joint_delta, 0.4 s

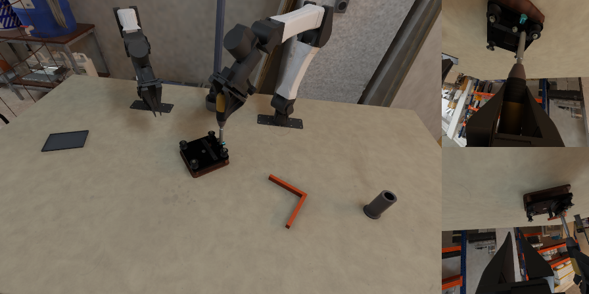R joints 32 -46 142 33 87 -3, 263 -166 133, 63 45 -63, -59 81 -1, 16. L joints 42 -18 111 41 90 1, 306 79 200, 54 -47 -70, 66 75 -1, 34. Camera 841 160 618, -68 -11 -73, -17 99 1

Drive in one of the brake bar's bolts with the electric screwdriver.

L500506495500500500490
